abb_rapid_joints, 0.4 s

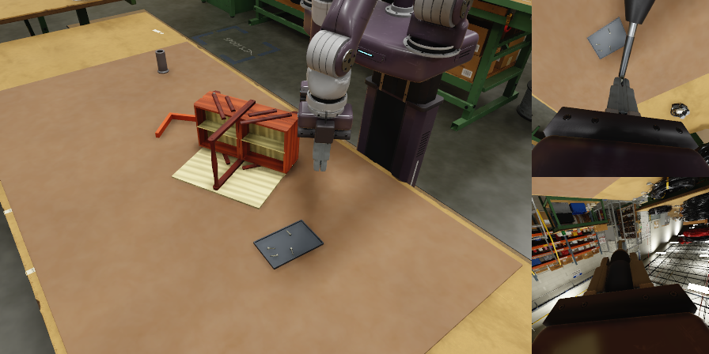R joints -48 39 49 100 0 -90 0, 383 167 300, 66 73 -15, -74 67 0, 34. L joints 11 33 19 92 1 37 36, 473 269 295, -1 -1 -100, -74 67 0, 2. Torso joints 849. Base. Camera 944 729 802, -45 -62 -64, -80 59 0
T_ROB_R: MoveAbsJ [-48.1,39.1,48.8,100.0,0.0,-89.6,0.1], vmax, fine, tool0;
T_ROB_R: g_MoveTo 34.2;
T_ROB_L: MoveAbsJ [11.1,32.8,18.9,91.8,0.6,36.9,36.4], vmax, fine, tool0;
T_ROB_L: g_MoveTo 1.7;
Set_torso [848.8];
Set_base [0.0,0.0,0.0];

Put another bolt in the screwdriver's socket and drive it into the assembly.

T_ROB_R: MoveAbsJ [-48.1,39.5,49.0,99.5,0.1,-90.7,0.1], vmax, fine, tool0;
T_ROB_R: g_MoveTo 0.0;
T_ROB_L: MoveAbsJ [11.7,34.9,18.2,89.3,0.5,38.0,35.8], vmax, fine, tool0;
T_ROB_L: g_MoveTo 0.0;
